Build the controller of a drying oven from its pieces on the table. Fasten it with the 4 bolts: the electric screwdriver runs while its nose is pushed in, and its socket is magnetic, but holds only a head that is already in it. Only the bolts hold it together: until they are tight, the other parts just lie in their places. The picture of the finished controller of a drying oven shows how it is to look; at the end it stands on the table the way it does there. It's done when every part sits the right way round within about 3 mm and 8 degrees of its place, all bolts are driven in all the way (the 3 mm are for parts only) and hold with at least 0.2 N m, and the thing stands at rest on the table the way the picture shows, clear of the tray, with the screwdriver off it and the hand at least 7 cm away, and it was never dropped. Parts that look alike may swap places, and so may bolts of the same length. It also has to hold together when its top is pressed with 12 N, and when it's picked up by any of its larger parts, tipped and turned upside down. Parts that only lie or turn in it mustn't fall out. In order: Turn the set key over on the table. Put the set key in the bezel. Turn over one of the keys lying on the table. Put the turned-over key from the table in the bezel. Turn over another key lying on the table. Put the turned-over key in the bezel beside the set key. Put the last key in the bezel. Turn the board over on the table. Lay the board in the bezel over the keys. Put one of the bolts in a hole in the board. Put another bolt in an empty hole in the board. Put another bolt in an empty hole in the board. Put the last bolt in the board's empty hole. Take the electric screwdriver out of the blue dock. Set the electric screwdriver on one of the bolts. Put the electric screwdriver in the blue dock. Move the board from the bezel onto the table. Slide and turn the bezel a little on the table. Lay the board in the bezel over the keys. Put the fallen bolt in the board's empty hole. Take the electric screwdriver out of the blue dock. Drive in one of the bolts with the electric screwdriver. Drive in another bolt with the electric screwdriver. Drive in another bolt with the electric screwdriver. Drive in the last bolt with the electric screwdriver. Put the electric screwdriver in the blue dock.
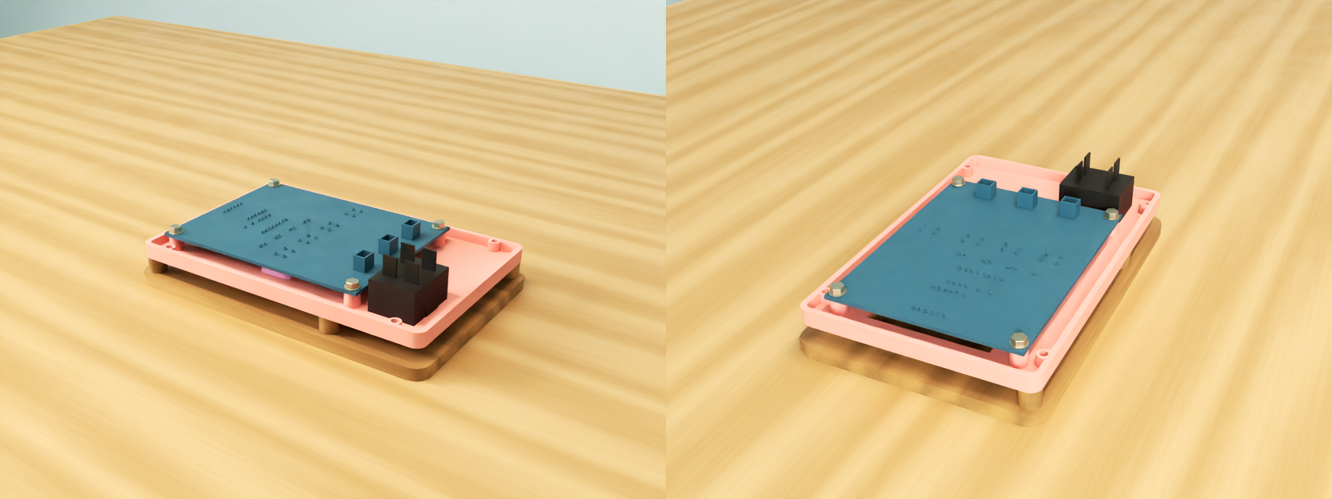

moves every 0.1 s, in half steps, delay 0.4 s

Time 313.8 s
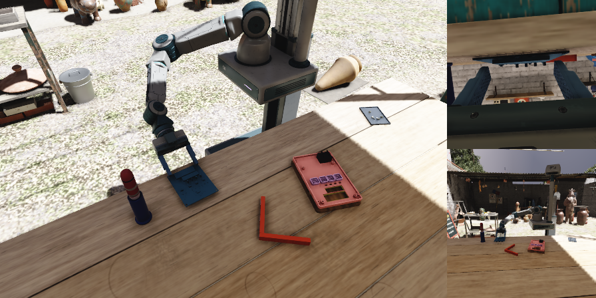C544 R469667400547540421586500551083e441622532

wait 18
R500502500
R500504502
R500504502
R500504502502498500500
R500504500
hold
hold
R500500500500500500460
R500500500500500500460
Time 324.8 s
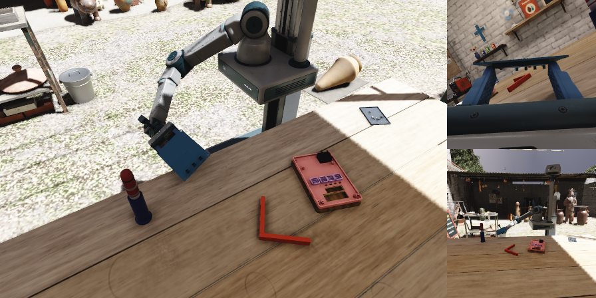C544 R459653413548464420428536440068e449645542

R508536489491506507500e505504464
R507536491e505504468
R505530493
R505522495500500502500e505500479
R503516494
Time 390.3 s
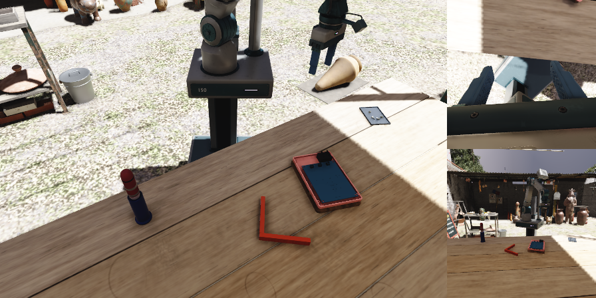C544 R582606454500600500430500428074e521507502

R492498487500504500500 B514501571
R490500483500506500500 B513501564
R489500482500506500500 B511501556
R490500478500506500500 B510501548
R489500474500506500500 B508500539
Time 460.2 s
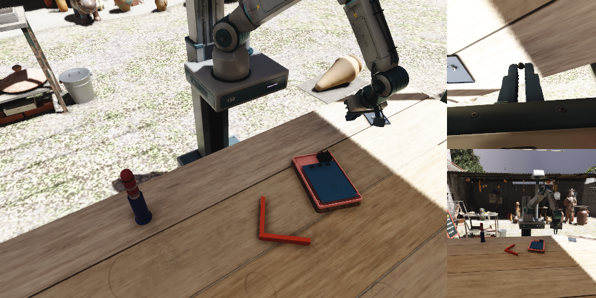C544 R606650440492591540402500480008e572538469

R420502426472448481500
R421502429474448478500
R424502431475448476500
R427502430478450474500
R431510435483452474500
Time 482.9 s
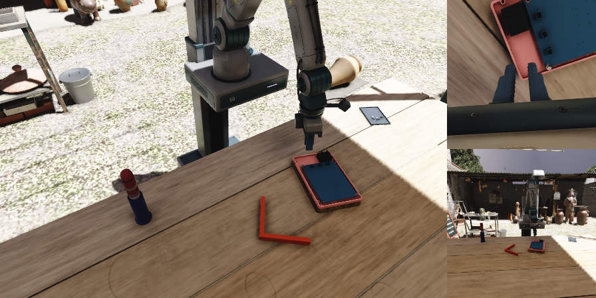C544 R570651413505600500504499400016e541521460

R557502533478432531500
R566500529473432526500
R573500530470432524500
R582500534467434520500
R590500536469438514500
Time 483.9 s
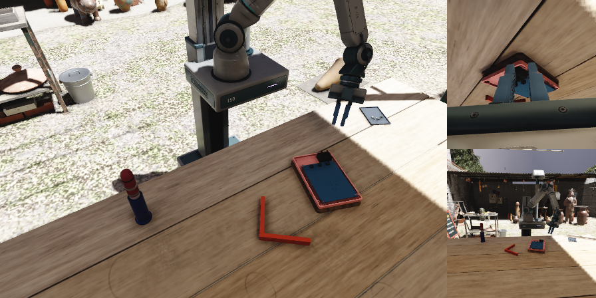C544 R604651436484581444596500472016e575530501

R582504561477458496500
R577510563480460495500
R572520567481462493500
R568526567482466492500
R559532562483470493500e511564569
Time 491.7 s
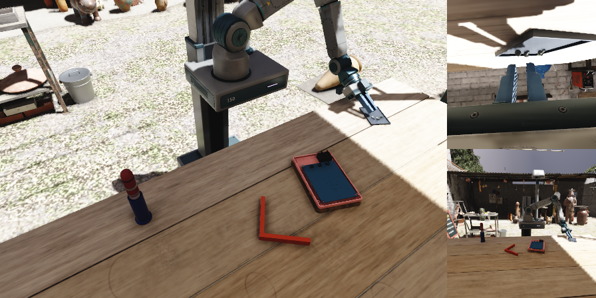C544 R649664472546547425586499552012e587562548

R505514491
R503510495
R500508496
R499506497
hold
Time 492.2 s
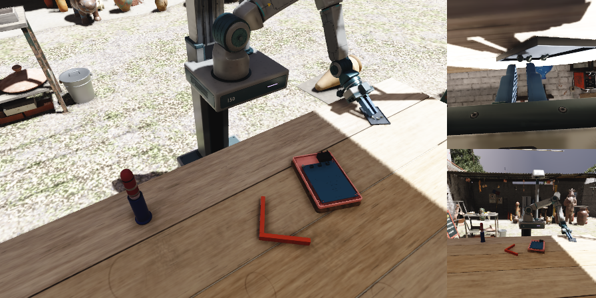C544 R650667470545547424586500551012e588564546

hold
R500500500500502500488
hold
hold
hold
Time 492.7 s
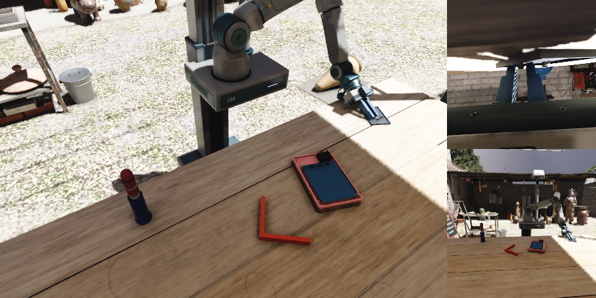C544 R650669469545547424586500551012e589566546

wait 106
R500496500
R498488499
R496474495e489478503
R492458491503502502500
R484446479507506504500
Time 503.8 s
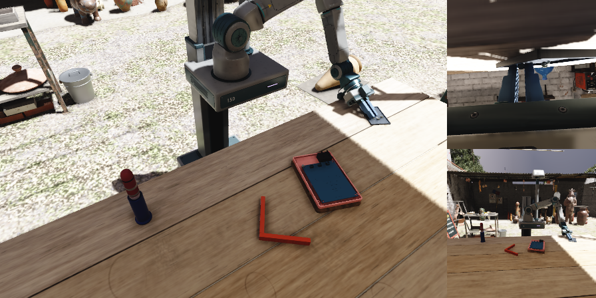C544 R650669469545547424586500550008e589566546

R473440463510510506500
R461446447516514509500
R449458436520518509500
R444472426522522510500
R439486421525522510500
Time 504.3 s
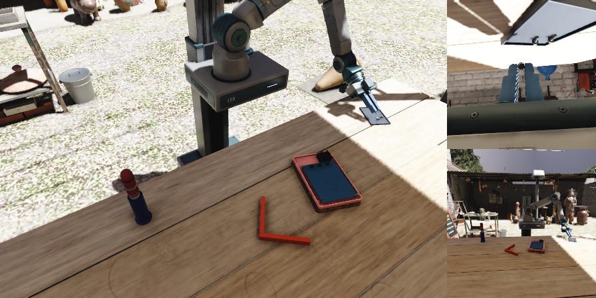C544 R647657464541551424588500547008e585554542

R439496418527522509500
R435500416527524509500
R436500415528524507500
R434500414529524505500
R435500416529522505500
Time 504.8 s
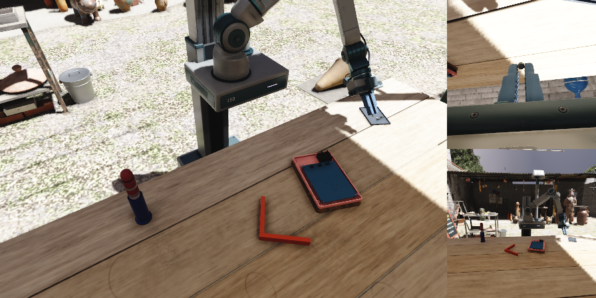C544 R632651445522569431596499530008e581538521

R440500419530522504500
R440498419530524501500
R435498416530524501500
R432498414528522500500
R435500412529522498500
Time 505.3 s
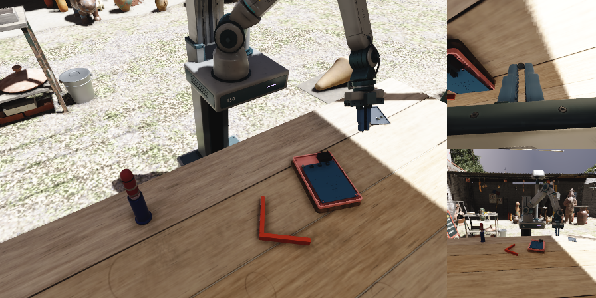C544 R617651425506584447599500510008e574530492

R437500413530524496500
R436500415528524495500
R435500416527524493500
R437500417527524493500
R435504416528524491500
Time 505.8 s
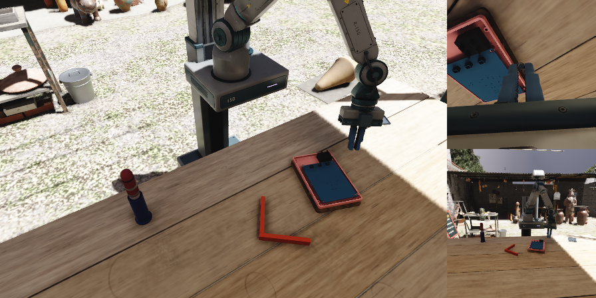C544 R600650402497595470599499488008e556530460

R434508418527522490500
R438514423524522491500
R445518431521520491500
R458524445517516491500
R469528461511510493500
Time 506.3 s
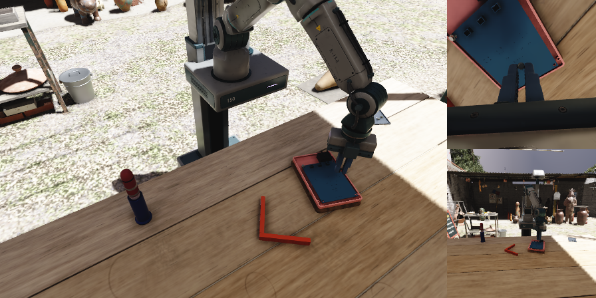C544 R583651380500600497594499466008e537539438

R483530478506506497500
R493528492
R500520500
R501512503
hold
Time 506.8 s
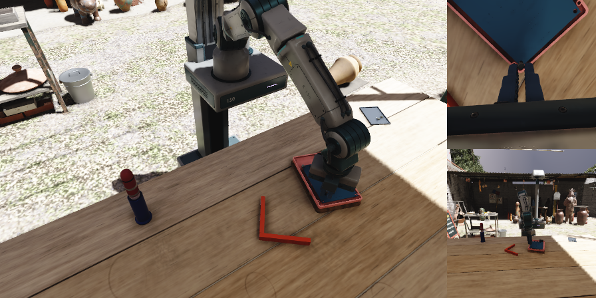C544 R571657365508599512588499453008e526554424

R500502500
hold
hold
hold
hold
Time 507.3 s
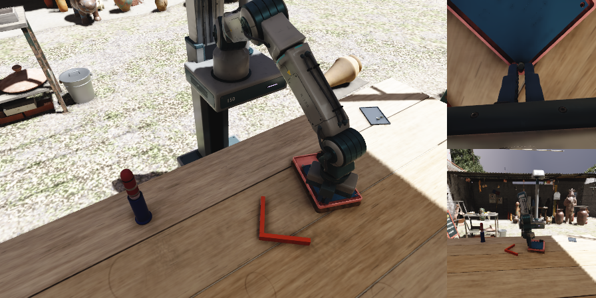C544 R571661364508599512588499452008e526558422

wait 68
R500502500
R500504500
R500506500
R500508500
R500510500
R500510500
R502506501
R502504501
hold
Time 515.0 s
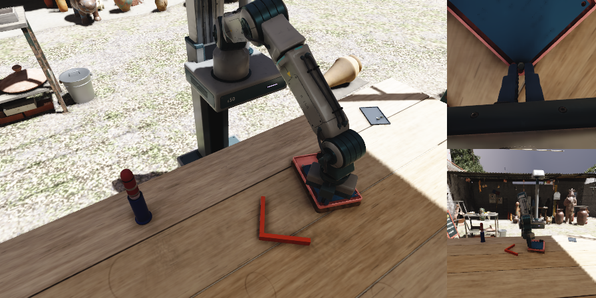C544 R571662364508599512588499452008e526559422

hold
hold
hold
hold
hold
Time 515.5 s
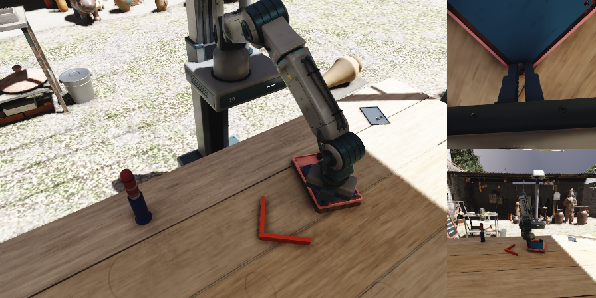C544 R571664364507599512588499452008e527560422

hold
hold
hold
hold
hold
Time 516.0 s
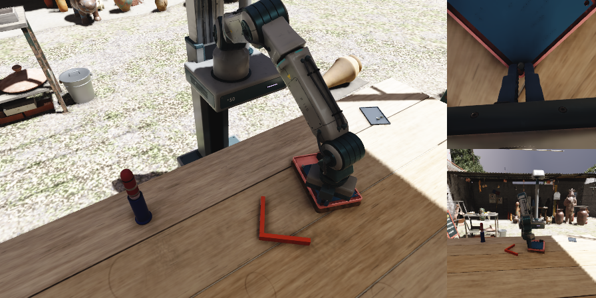C544 R571664364507599512588499452008e527560422

hold
hold
hold
hold
hold
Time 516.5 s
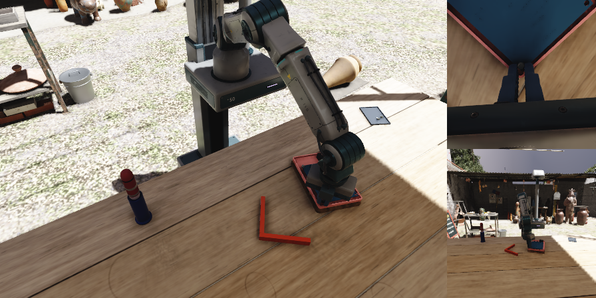C544 R571664364507599512588499452008e527560422

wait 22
R500500500500500500514
R500500500500500500505
hold
R500500500
hold
hold
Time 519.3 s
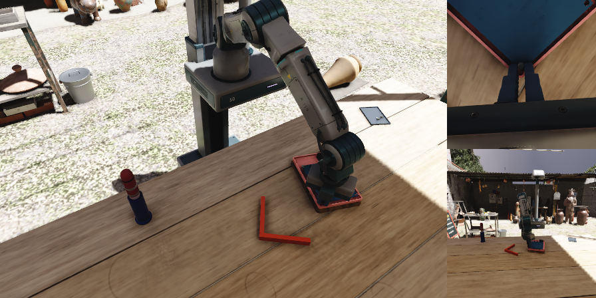C544 R571664364507599512588499452021e527560422

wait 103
R500496500
R500490500
R504478505500504500503
R509466512498508499500
R520458525496516502500
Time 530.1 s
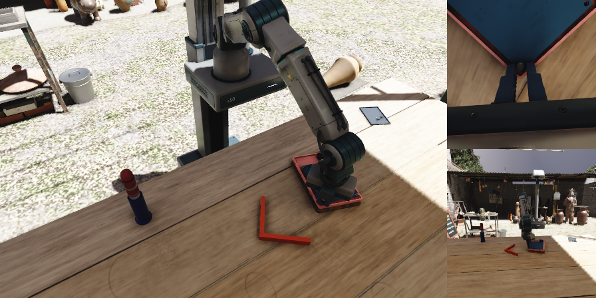C544 R571664364507599512588499452013e527560422

R533454542495528504500
R548460558494540506500
R557472570492550507500e557436561
R563486578491554511500
R570494582493556512500
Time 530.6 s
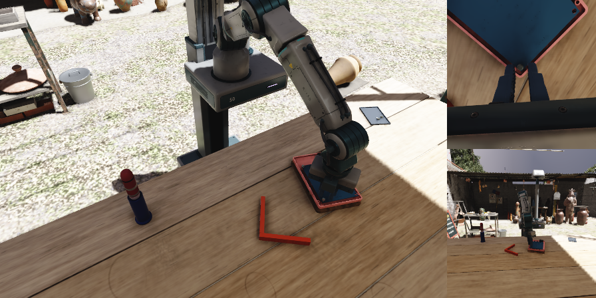C544 R574656368508599510583499444016e529550427

R570500582493558512500
R569500581495558513500
R569500584496558514500
R569502584497558512500
R568502583499558513500
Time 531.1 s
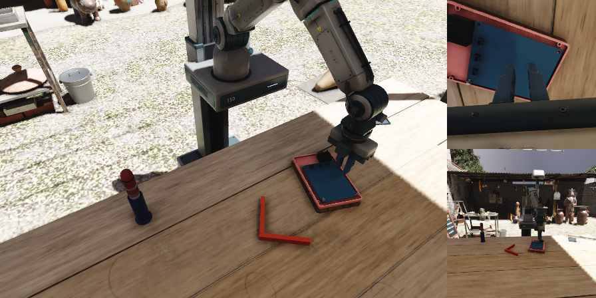C544 R590651388502600500548499412016e547537444

R568500583501558514500
R569498584501558514500
R569500584504558514500
R569500584505558512500
R570500582506558513500
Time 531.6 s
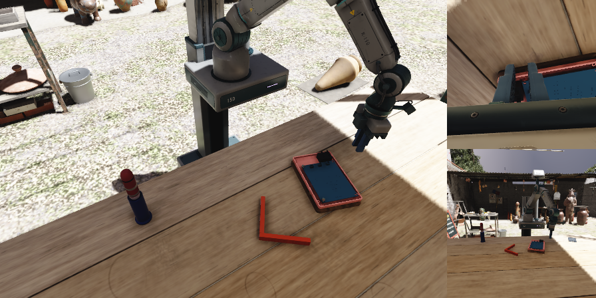C544 R608651410490599500497499400016e566538460

R572500583507558511500
R572502583508558509500
R569500581511558509500
R569500581511558509500
R567504580512556507500
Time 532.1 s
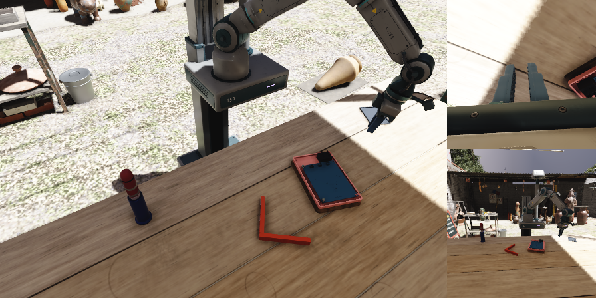C544 R627651432480597512446499416016e580546470

R564512581511556504500
R560524576511552504500
R554536566510546503500
R544546551509536501500
R531546534507526500500
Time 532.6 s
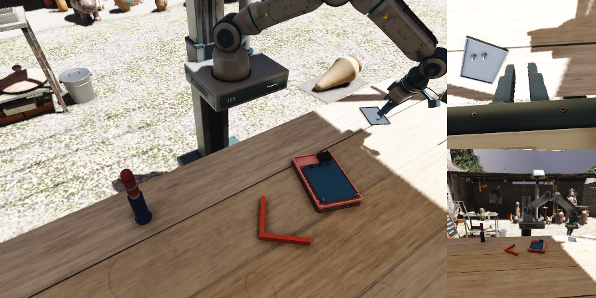C544 R645651455484594531411500455016e587555475

R518540520505516499500
R507528508
R501514503
hold
hold
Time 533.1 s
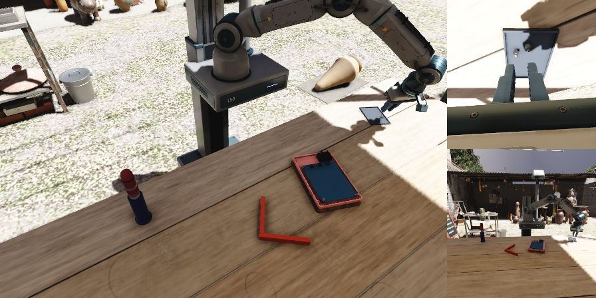C544 R657662469495591542401500488016e592564477

hold
hold
hold
hold
hold
hold
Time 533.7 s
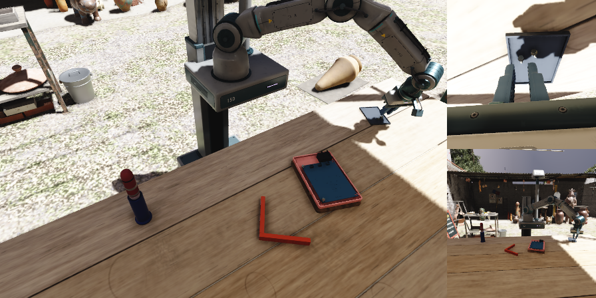C544 R658665470496591542401500489016e592565477

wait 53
R500500500500500500496
R499502502
R500506504
R499510506
R500512507e506506510
R500514507
R499514509
R499512506
R499510502
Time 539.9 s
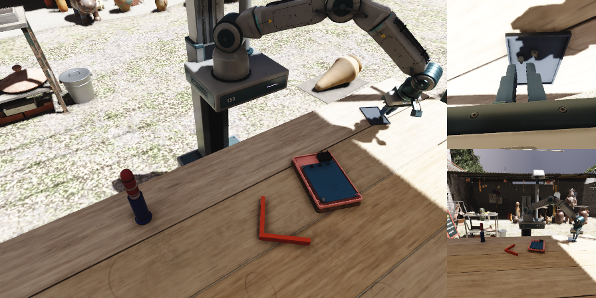C544 R657666471496590542401500489012e593566478

hold
R498504499
hold
hold
R498502499499500502488
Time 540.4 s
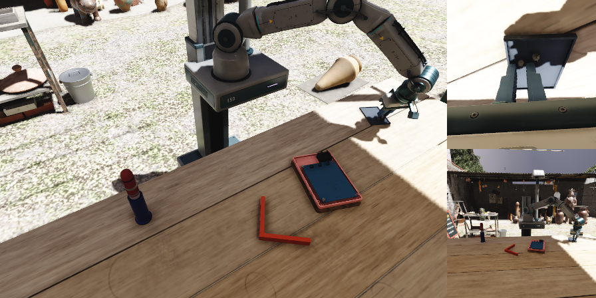C544 R657669472496591542401500489012e594567478

hold
hold
hold
hold
hold
hold
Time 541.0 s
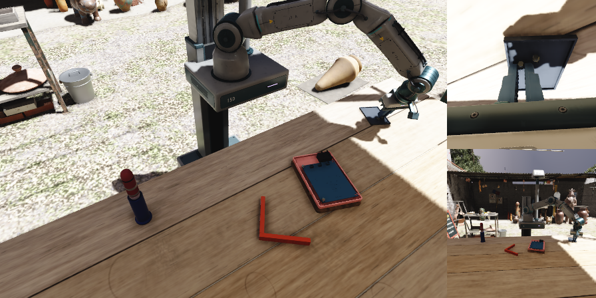C544 R657669472495591542401500489008e594567478

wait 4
R499500502
R499498502
R499494502500506500500
R497490501500518500500
R495488504500534500500
R493490505500550500500
R492496507500554500500
R492504507498550499500
R493508505498536499500
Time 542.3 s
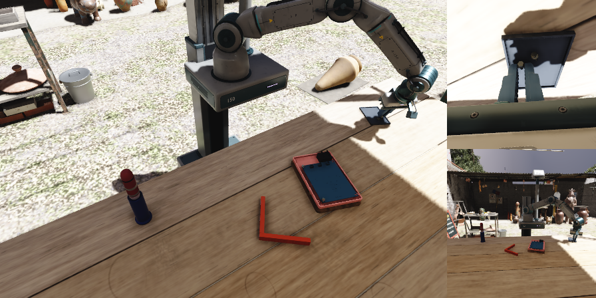C544 R657668473499591542400500498008e592563479

R496510502500520500500
R499510502500510500500
hold
R499502502
R500504500
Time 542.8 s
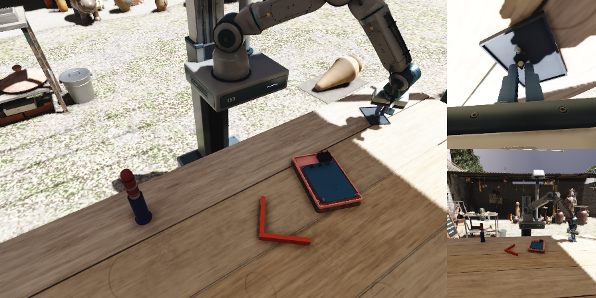C544 R655669475516591539408500539008e589555481

hold
hold
R500504500500500500514
R500504500500500500506
R500502500
hold
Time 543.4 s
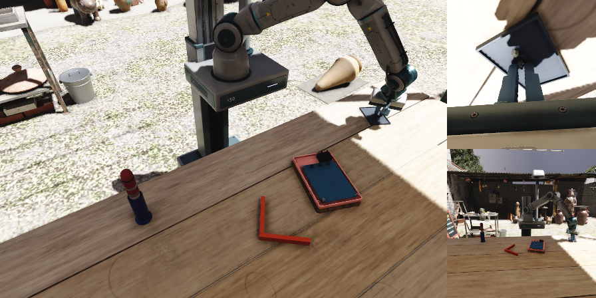C544 R655669475518591538409500541008e589555481

hold
hold
hold
hold
hold
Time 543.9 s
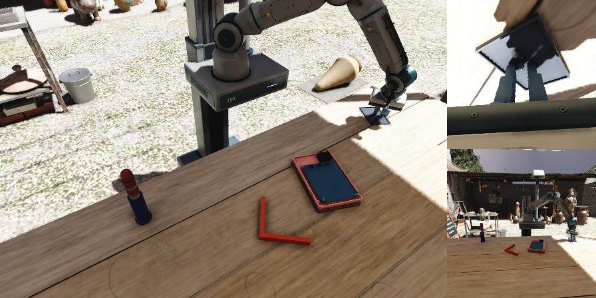C544 R655670475518591538409500541014e589555481

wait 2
R500500500505500499500
R498500499512500495500
R498500499524500491500
R498498499534500485500
R499498497544500479500
R499494497551500476500
R499494497550500478500
R501494498543500481500
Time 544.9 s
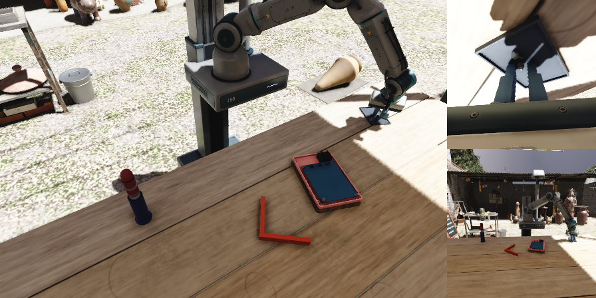C544 R655670475521586546409500541014e588556475

R501496498531500486500
R501496498519500490500
R500496500
R499500502503500499500
hold
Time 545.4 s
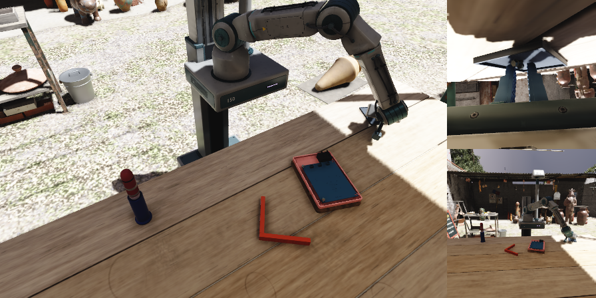C544 R655669475534553577409500541014e581572451

hold
hold
hold
hold
hold
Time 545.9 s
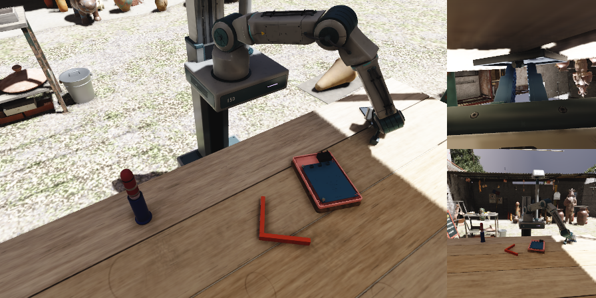C544 R655668475536547581409500541014e581574450

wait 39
R498500499500498500500
R497500501500496500500
hold
R500500500500498500500
R500502500500498500500
hold
hold
R500500500500500500486
